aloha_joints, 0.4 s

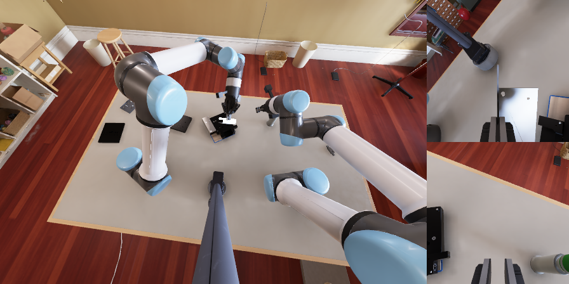R joints 15 -25 140 149 91 -9, 406 -195 236, 54 13 -83, 37 -92 10, 14. L joints 31 29 77 57 68 150, 356 -19 203, -80 3 -61, 48 64 -60, 0. Camera -100 7 842, 42 5 -91, 12 -99 0
[0.539, 0.510, 1.345, 0.994, 1.183, 2.613, 0.00, 0.255, -0.435, 2.450, 2.605, 1.585, -0.162, 0.16]

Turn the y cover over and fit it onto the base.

[0.393, 0.673, 1.153, 0.680, 1.039, 2.615, 0.00, 0.395, -0.266, 2.571, 3.271, 1.584, -0.292, 0.16]
